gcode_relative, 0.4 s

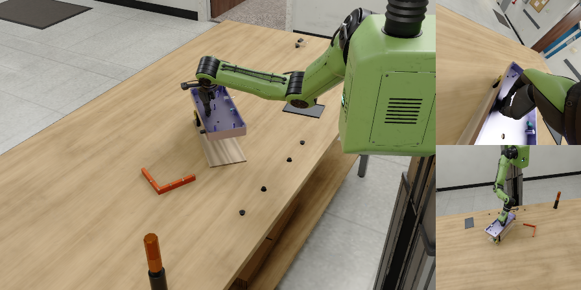R 495 -513 136, -10 -2 -99, 32 -95 -1, 11, tips 15 29 124, 15 65 125, 7 45 63, -10 43 56. Base. Camera 273 806 937, 12 -81 -58, -99 -12 -4

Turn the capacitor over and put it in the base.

G91 G1 X1.5 Y1.2 Z0.9 A0.0 B0.0 C0.0 S0.0
